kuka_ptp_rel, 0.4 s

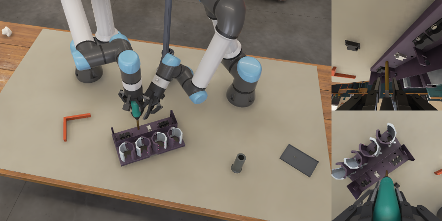R joints 32 0 111 110 89 -143, 377 -55 966, -3 0 -100, -9 -100 0, 36. L joints 52 21 138 203 107 17, 336 -34 860, 65 -35 -68, 47 88 0, 24. Camera 1122 219 2011, -58 -11 -81, -19 98 0

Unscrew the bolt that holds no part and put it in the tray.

R: PTP_REL {A1 0.13, A2 0.16, A3 0.11, A4 0.27, A5 0.00, A6 0.13}
R: GRIP(26.3)
